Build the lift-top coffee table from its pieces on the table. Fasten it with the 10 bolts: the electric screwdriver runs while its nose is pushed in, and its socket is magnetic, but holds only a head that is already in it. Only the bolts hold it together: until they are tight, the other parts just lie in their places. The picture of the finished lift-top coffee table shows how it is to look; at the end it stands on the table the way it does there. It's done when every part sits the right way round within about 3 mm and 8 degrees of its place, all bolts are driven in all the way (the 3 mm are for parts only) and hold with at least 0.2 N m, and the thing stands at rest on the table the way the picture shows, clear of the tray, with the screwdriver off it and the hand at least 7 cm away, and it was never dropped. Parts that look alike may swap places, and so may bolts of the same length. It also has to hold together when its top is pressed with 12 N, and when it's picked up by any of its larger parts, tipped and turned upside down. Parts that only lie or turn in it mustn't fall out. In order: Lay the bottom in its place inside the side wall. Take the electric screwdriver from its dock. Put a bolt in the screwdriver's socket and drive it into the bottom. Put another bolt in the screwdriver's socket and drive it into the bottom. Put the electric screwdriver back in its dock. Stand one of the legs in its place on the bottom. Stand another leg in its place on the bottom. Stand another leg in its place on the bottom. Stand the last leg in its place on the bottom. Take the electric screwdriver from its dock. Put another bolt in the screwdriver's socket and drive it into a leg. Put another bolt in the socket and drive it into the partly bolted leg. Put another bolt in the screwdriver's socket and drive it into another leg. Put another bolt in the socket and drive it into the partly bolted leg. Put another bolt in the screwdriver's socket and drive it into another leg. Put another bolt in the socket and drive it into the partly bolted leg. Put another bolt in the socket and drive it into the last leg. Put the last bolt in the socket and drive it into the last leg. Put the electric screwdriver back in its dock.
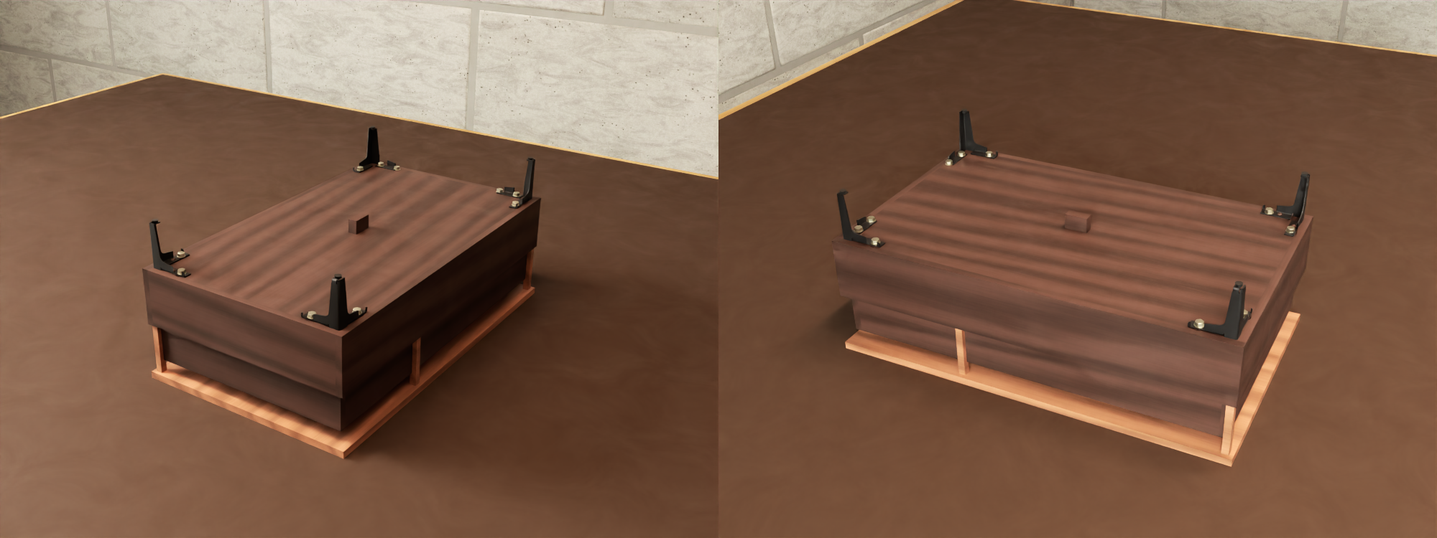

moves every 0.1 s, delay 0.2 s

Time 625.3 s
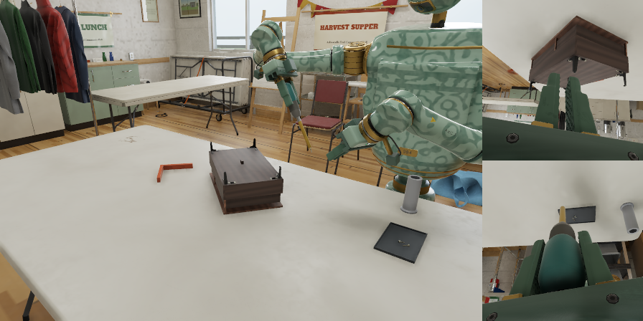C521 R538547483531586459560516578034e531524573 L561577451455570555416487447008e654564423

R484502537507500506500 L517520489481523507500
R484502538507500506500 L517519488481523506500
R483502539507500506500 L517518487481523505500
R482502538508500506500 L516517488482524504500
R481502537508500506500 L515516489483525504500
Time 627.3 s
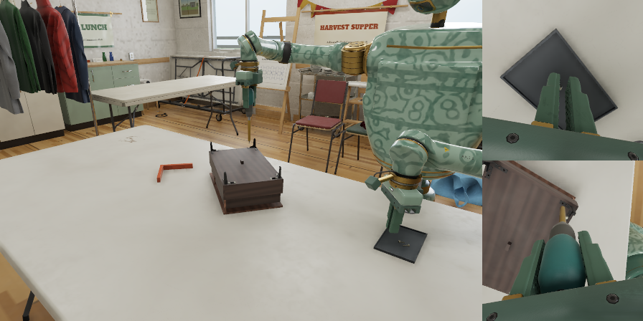C521 R509563547498600500557501582034e549517607 L596617423498600503506497600008e669571420

L501508500
hold
L501501501
R500499500
hold
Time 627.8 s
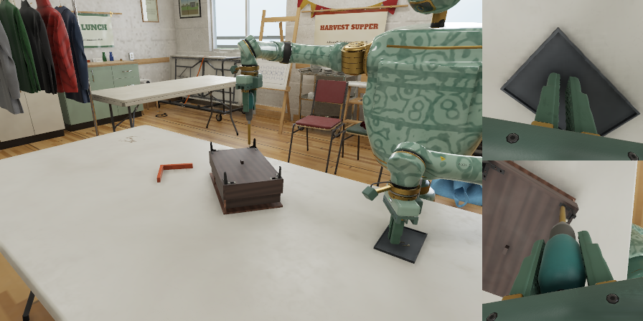C521 R510566547498600500557501582034e550517607 L597623422500600500514500599008e669573422

hold
hold
hold
hold
hold
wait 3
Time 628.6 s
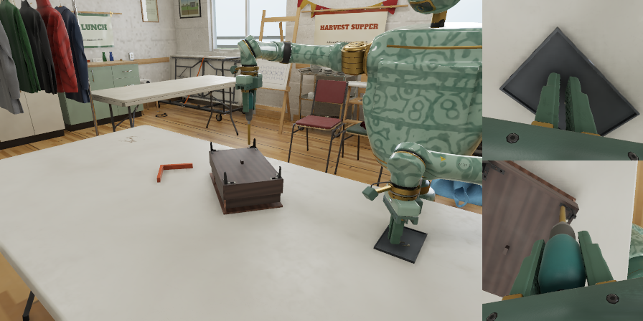C521 R509566547498600500557501582034e550517607 L597624422500600500513500599008e669573422

hold
hold
hold
hold
hold
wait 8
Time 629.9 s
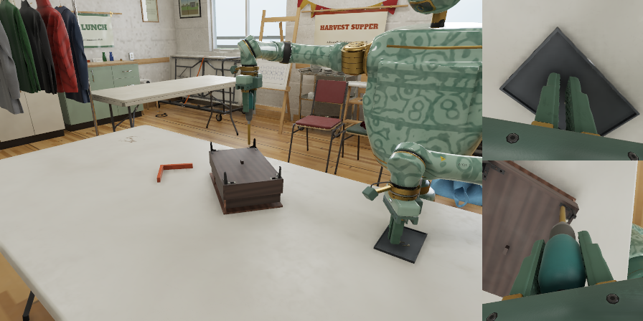C521 R509566547498600500557501582034e550517607 L597624422500600500513500599008e669573422

hold
hold
hold
hold
hold
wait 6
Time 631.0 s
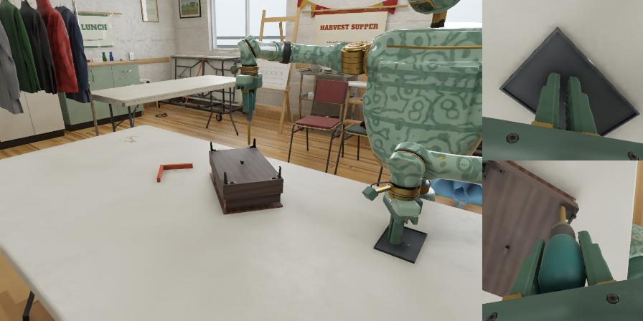C521 R509566547498600500557501582034e550517607 L597624422500600500513500599008e669573422

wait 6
R500500501
R499502502
hold
R501500500
hold
R502499500
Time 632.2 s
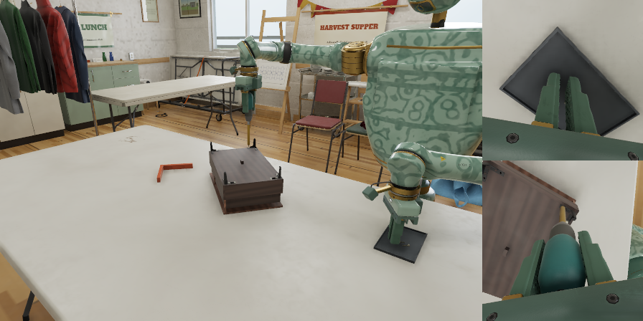C521 R509566548498600500557501582034e550517607 L597624422500600500513500599008e669573422

R501499501
R499499501
R499499500
R500499498
R500500499
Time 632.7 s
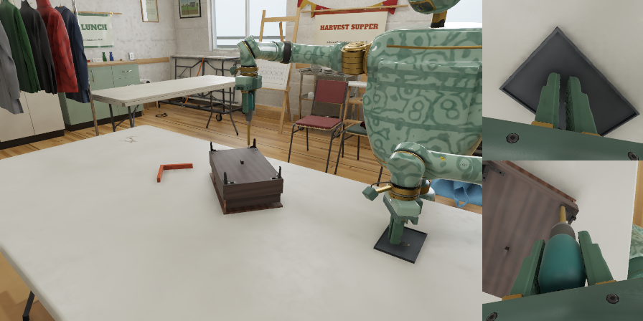C521 R509566548498600500557501582034e550517608 L597624422500600500513500599008e669573422

R500501501
hold
R501502501
hold
hold
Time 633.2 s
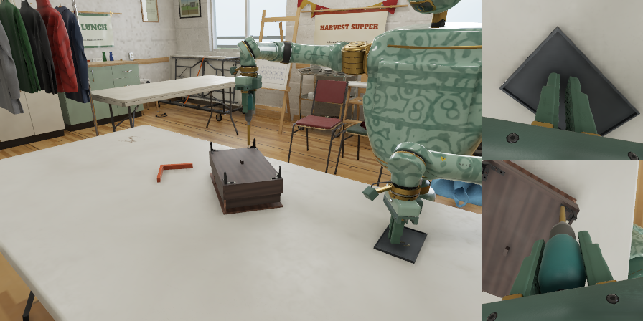C521 R509567548498600500557501582034e550517607 L597624422500600500513500599008e669573422

R500501501 L500499500
hold
hold
hold
hold
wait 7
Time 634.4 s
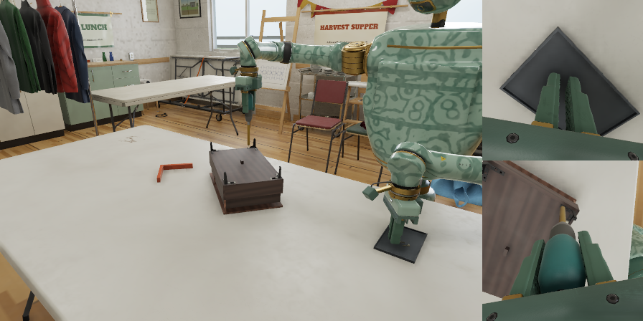C521 R509567548498600500557501582034e550517607 L597623422500600500513500599008e669573422

hold
hold
hold
hold
hold
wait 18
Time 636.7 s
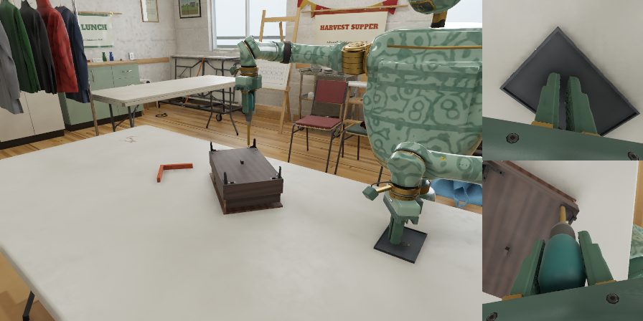C521 R509567548498600500557501582034e550517607 L597623422500600500513500599008e669573422

R501499500
R501497500
R501498500
R501500500
R501501501
hold
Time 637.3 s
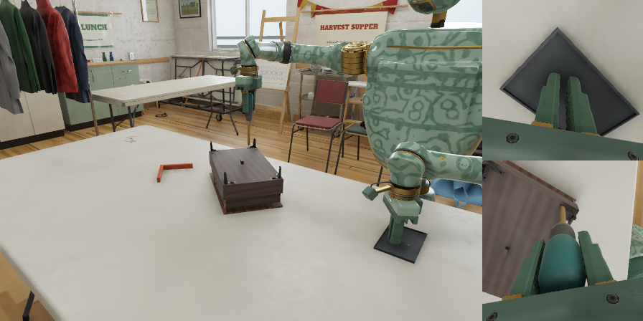C521 R509566548498600500557501582034e550517607 L597623422500600500513500599008e669573422

R500499501
hold
R500498500
R501499499
R502499500
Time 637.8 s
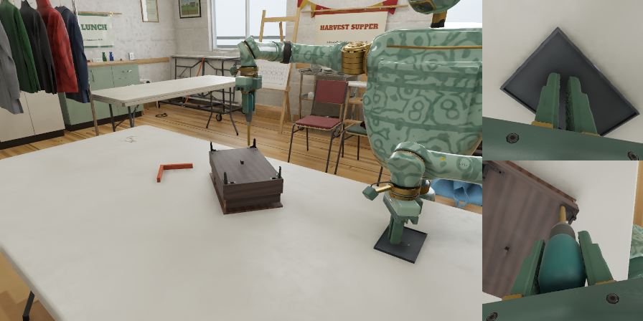C521 R509567548498600500557501582034e550517608 L597623422500600500513500599008e669573422

R503498501
R501498502
R499499503
R498500501
R499499499
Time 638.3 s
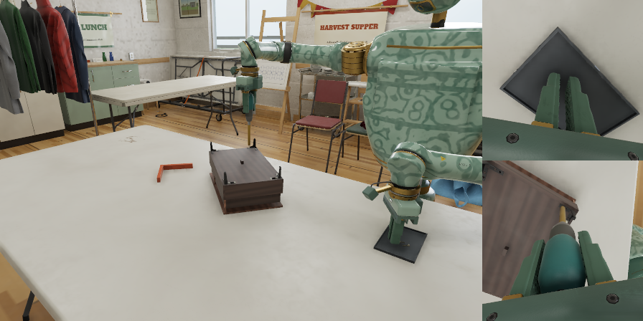C521 R509567548498600500557501582034e550517608 L597623422500600500513500599008e669573422

R500499499
R501500500501500501500
R502500500
hold
hold
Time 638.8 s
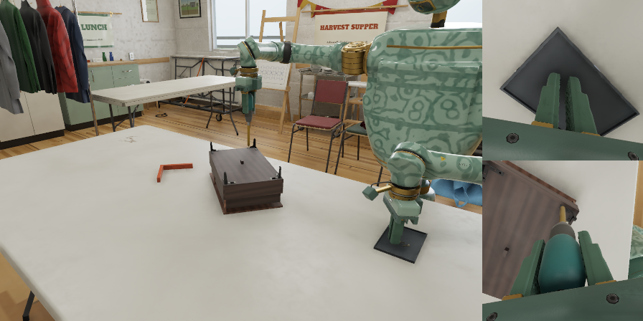C521 R509567548498600501557501582034e550517607 L597623422500600500513500599008e669573422

R500499501
hold
hold
hold
hold
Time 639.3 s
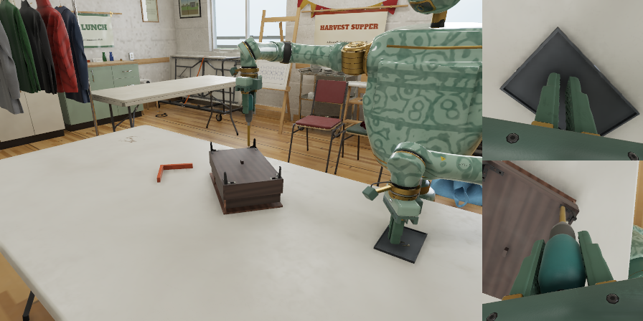C521 R509567548498600500557501582034e550517608 L597623422500600500513500599008e669573422

hold
hold
hold
hold
hold
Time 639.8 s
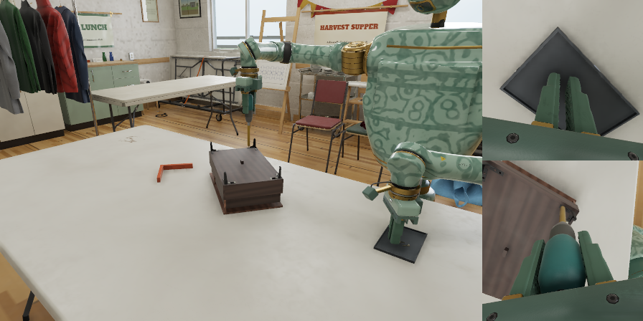C521 R509567548498600500557501582034e550517608 L597623422500600500513500599008e669573422

hold
hold
hold
hold
hold
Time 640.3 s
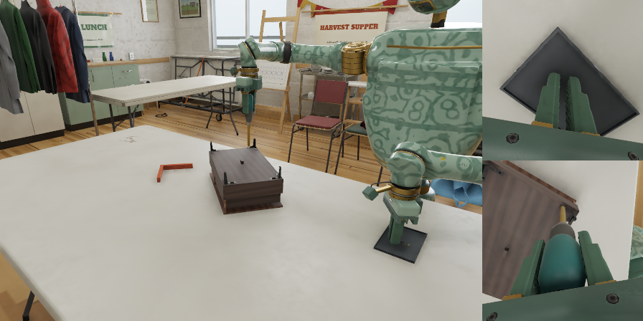C521 R509567548498600500557501582034e550517608 L597623422500600500513500599008e669573422

hold
hold
hold
hold
hold
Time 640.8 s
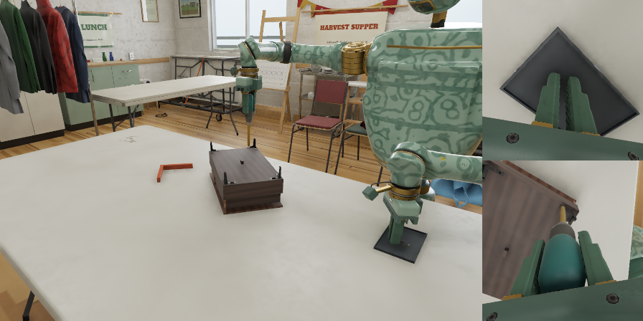C521 R509567548498600500557501582034e550517608 L597623422500600500513500599008e669573422

hold
hold
hold
hold
hold
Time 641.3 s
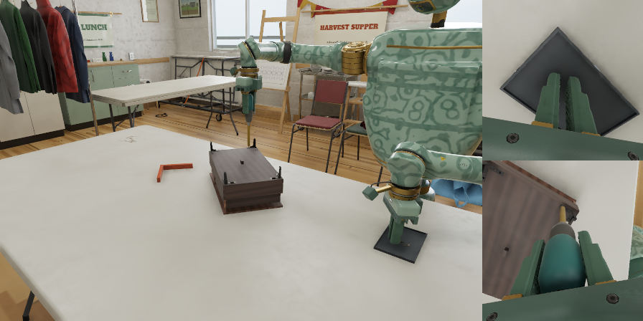C521 R509567548498600500557501582034e550517608 L597623422500600500513500599008e669573422

hold
hold
hold
hold
hold
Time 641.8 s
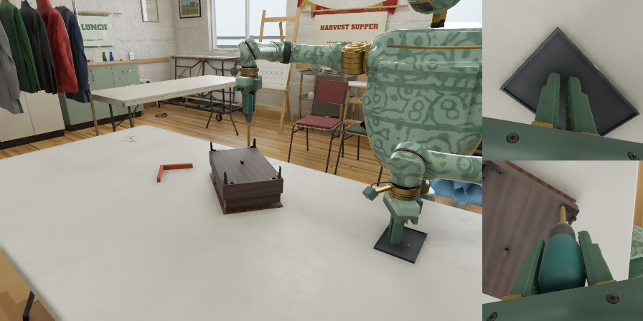C521 R509567548498600500557501582034e550517608 L597623422500600500513500599008e669573422

R501501501 L501501499
R500503501 L501503498
R500504501 L501504499
R501504501 L500504500
R500504501 L500504500
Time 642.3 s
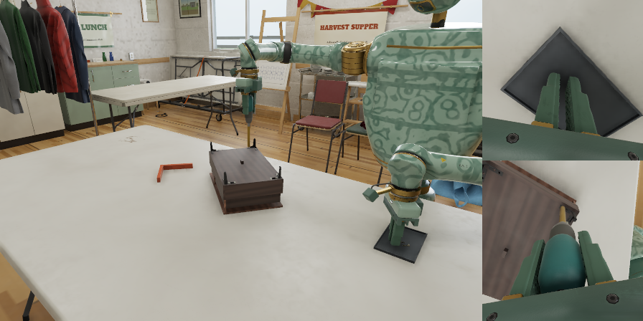C521 R509568548498600500557501582034e550517608 L597624421500600500513500599008e669573422

R500505501 L500504500
L500503500
L501502501
R500503501 L503500500
L505500499
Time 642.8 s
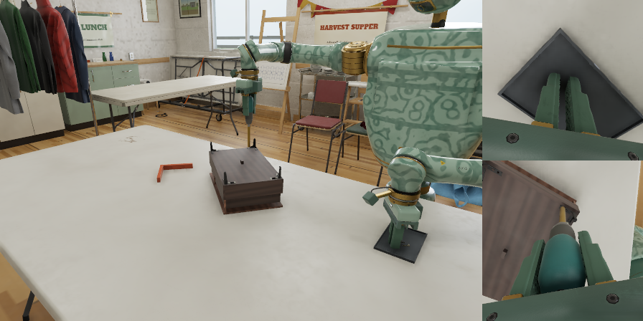C521 R509569548498600500557501582034e550517608 L597627421500600500513500599008e669574423

L506500499
R500504501 L506500500
L507500500
L507500499
L506500499
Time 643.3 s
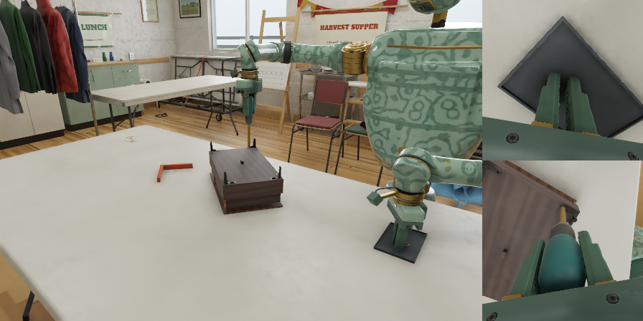C521 R509569548498600500557501582034e550517608 L600627421500600500513500599008e672574422

L506500499
hold
R500504501
L500500500500500500491
hold
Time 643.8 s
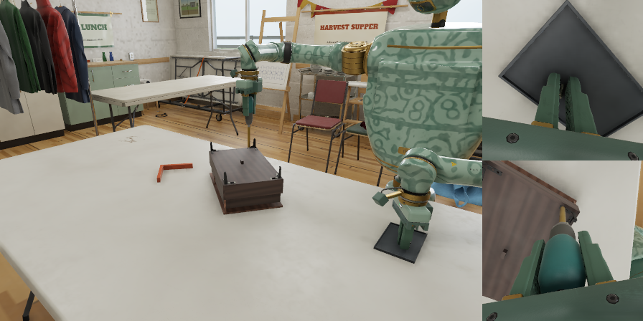C521 R509570548498600500557501582034e550517608 L603627421500600500513500599008e675575421

hold
hold
hold
R500504501
hold
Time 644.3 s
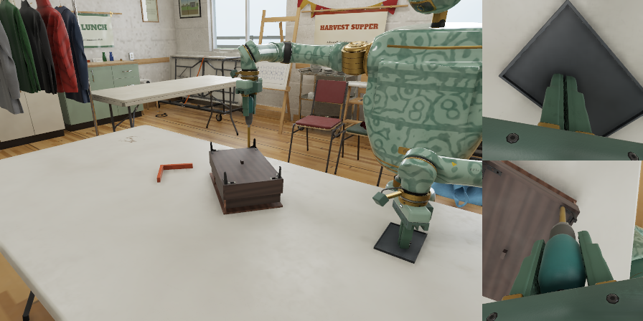C521 R509570548498600500557501582034e550517608 L603627420500600500513500599001e675575421

Re500504500
Le501503502
hold
R501503501
hold
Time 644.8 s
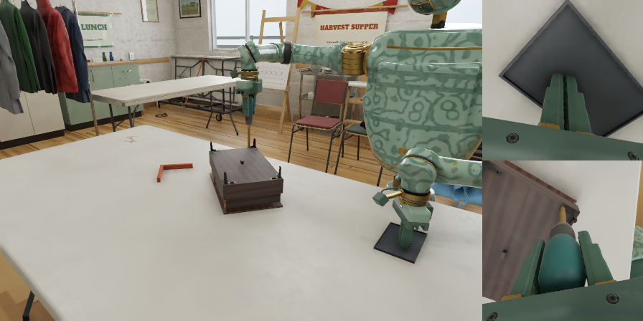C521 R509570548498600500557501582034e550518608 L603627420500600500513500599001e675575421

R500503501 L500500501
R499503501
hold
hold
R500504501
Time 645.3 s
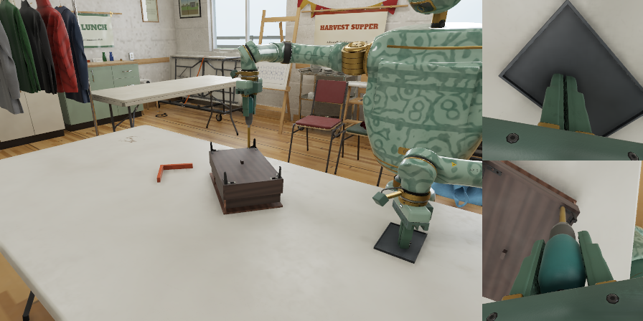C521 R509570548498600500557501582034e550517608 L603627421500600500513500599001e675575421

hold
R500503501
hold
hold
hold
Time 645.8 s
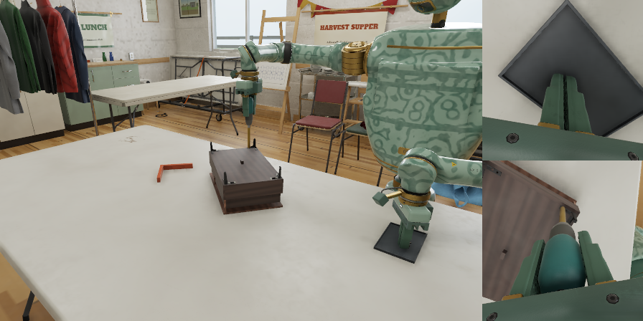C521 R509570548498600500557501582034e550517608 L603627421500600500513500599001e675575422

hold
hold
hold
R499503501
hold
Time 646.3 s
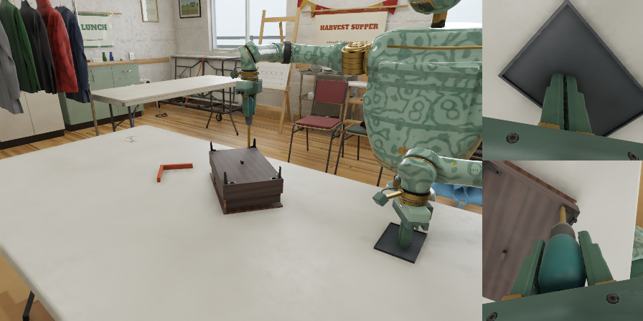C521 R509570548498600500557501582034e550517608 L603627421500600500513500599001e675575422

hold
hold
hold
R500503501
R500504501
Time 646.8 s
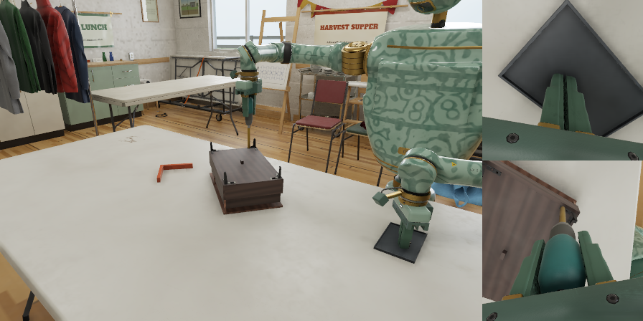C521 R509570548498600500557501582034e550517608 L603627421500600500513500599001e675575422

hold
hold
hold
hold
hold
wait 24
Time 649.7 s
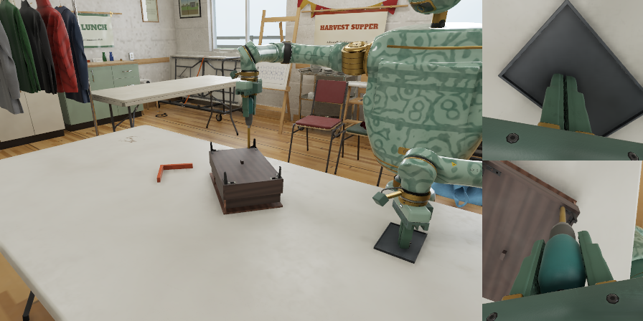C521 R509570548498600500557501582034e550517608 L603627421500600500513500599001e675575422

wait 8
R500503501501499500500
R500501501501496500500
R500489502501496500500
R500474502
R500474502
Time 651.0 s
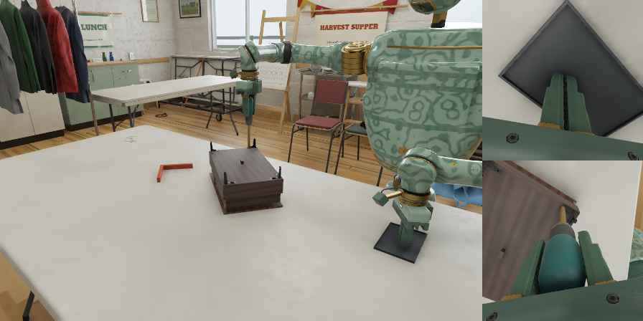C521 R509570548498600500554501584034e550517608 L603627421500600500513500599001e675575422

R501487500
hold
hold
hold
hold
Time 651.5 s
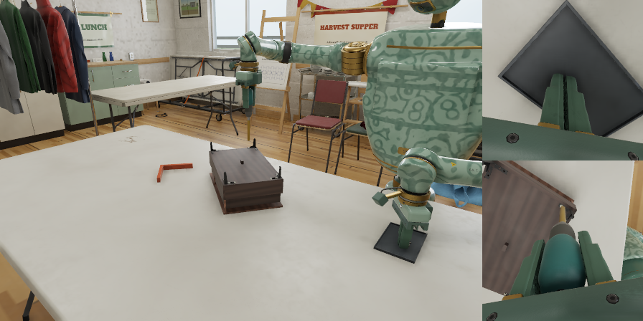C521 R509562548498600501554500584034e550517607 L603627421500600500513500599001e675575422

R500499500499500500500
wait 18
R501498500
R501496500 L501497500
R502493499 L500493501500499500500
R503489496499500500500 L497486503501495501500
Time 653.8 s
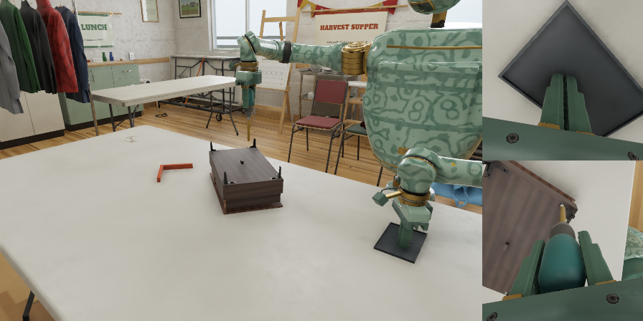C521 R509562548498600500554501584034e550517607 L603627421500600500513500599001e675575422

R505487492498500499500 L494481506503490502500
R509488483497500497500 L489480509505483503500
R513490475496500496500 L483482512508476504500
R515492469495500495500 L480483515509472504500
R517494466494500494500 L480483516510471504500
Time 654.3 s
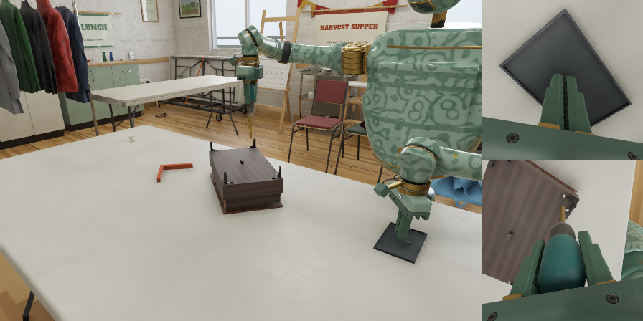C521 R511557544500600497554502584034e548517605 L600619423497600504498496600001e674573420

R519495464493500494500 L480483518511471503500
R519496463492500494500 L480483518512471502500
R518495463492500494500e490501484 L480483517513472502500e490500506
R517494464493500494500 L480483516513472501500
R518493464493500495500 L480482515514472499500
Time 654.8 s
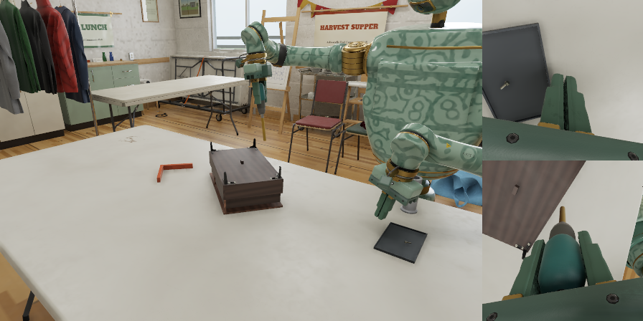C521 R520555525510598486554507584034e541520597 L589610432486597519447476582001e668571421

R518495464493500494500 L479481514515472499500
R517495464492500494500 L479481515515473498500
R517495465492500494500 L480482515516473497500
R518495464493500495500 L480482516517474497500
R519495462493500495500 L480482515517475496500e489500508
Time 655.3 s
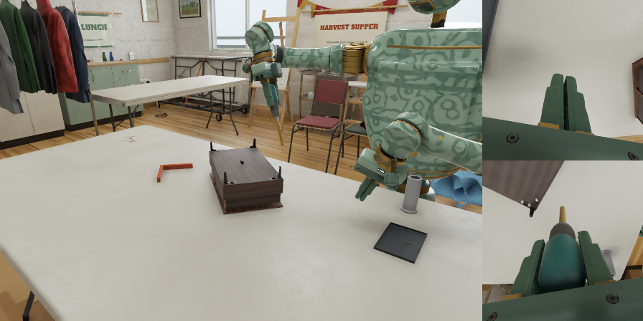C521 R529552505521594473555512583034e536521587 L578601441474591533414463535001e662570423

R519495462492500494500 L479483515517475495500
R519494464492500494500 L479483516518475494500
R517495468494500495500 L479482516519476493500
R514496473495501496500 L480481515520477493500
R509497481496501497500 L481482514519479493500
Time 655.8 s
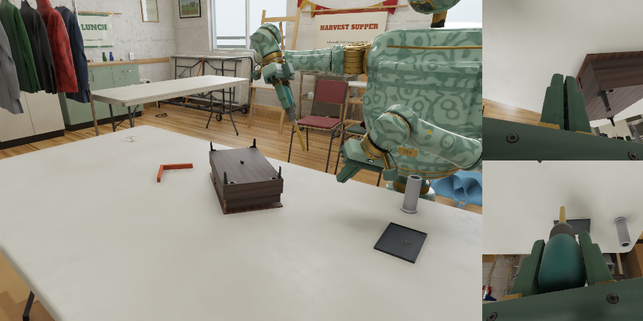C521 R537550486530588462556516581034e531524574 L567592449464582545407468484001e656568427

R506497489497500498500 L483483514518481493500
L488488511513486495500
R501498499 L493493507508492497500
L497496504504496499500
L500498501
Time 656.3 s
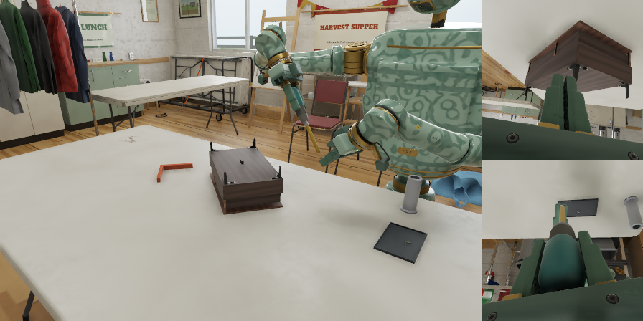C521 R543549475535583456557518580034e530526568 L556582457455569556420497440001e650567430

R500499501 L501499500500500500500
hold
hold
hold
hold
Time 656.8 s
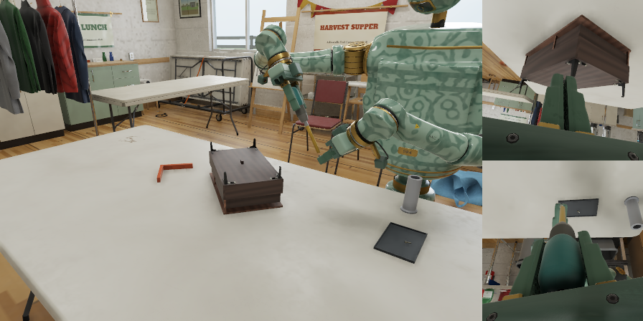C521 R543549475534583456557519580034e530526568 L555581458454568557422500437001e650566431

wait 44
L502498502502500502500
L502497502503500503500
L501497502
L500497502
L499497501
L499497500
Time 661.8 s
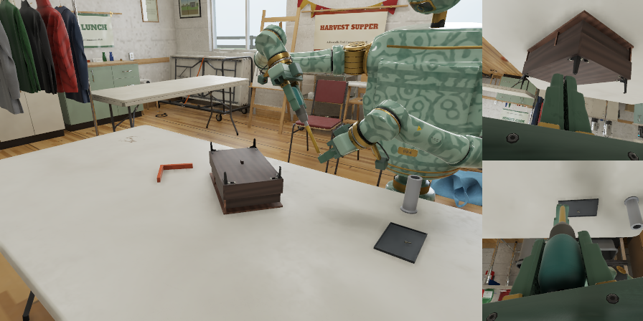C521 R543549475534583456557519580034e530526568 L556581458452565559422500437001e651568431

L501498501
L502499502
L500499502
L498499502
L498498500
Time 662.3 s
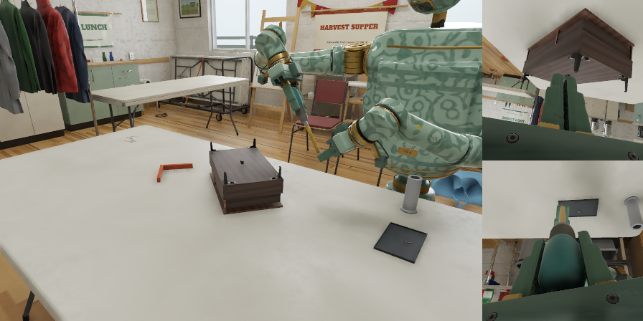C521 R543549475534583456557518580034e530526568 L556580459452565559422500437001e651567431

L500497498
hold
R501500500499498501500 L501499501
R501499501494486508500
R501499501487473515500
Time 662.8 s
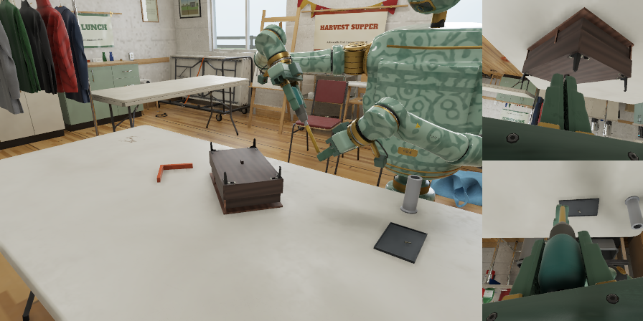C521 R543549475534583456558519580034e530526568 L555580459452565559422500437001e650567431

R501500501485467517500e500504501 L501499501501500500500
R501500501485466518500
R500499501484466518500
R500499501484467518500
R500499502485467518500
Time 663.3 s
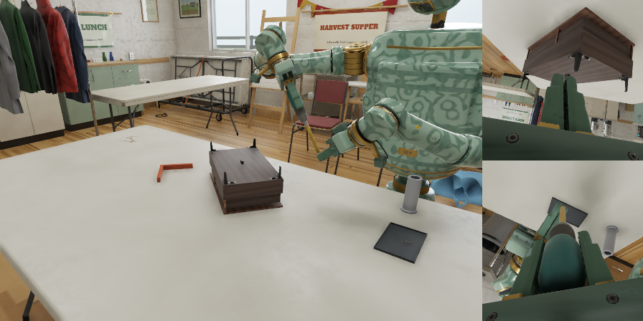C521 R543549475534582455508545589034e530528568 L555580459452565559422500437001e650568431

R500499501486469517500
hold
R499499501500500500500 L501499500
R500499501503507497500
R500499500503507497500
